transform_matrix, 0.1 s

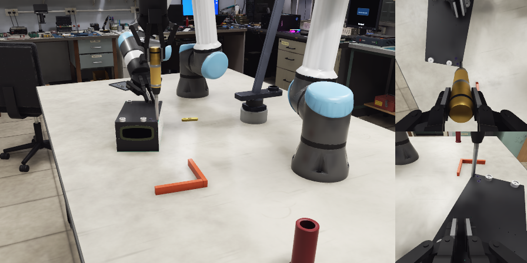R 385 -48 124, 0 84 -54, 100 0 0, 10. L 416 110 296, 0 0 -100, -97 24 0, 30. Camera 755 1112 471, -40 -84 -36, -91 42 1
right matrix: 0.002 1.000 -0.003 0.385 0.538 0.002 0.843 -0.048 0.843 -0.004 -0.538 0.124; gripper: 0.010
left matrix: -0.238 -0.971 0.001 0.416 -0.971 0.238 -0.002 0.110 0.002 -0.002 -1.000 0.296; gripper: 0.030

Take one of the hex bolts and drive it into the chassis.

left matrix: -0.238 -0.971 0.000 0.416 -0.971 0.238 -0.002 0.110 0.002 -0.001 -1.000 0.293; gripper: 0.000
